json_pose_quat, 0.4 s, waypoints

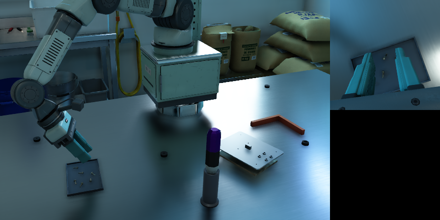R 346 -424 843, 13 53 -84, 97 -23 0, 33. Camera 1160 -483 1364, -84 30 -44, 34 94 -1
{"arm": {"position": [0.346, -0.424, 0.843], "rotation": [0.175, -0.752, -0.596, -0.222], "gripper": 0.033}}

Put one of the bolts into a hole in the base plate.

{"arm": {"position": [0.340, -0.419, 0.821], "rotation": [0.195, -0.803, -0.427, -0.368], "gripper": 0.024}}
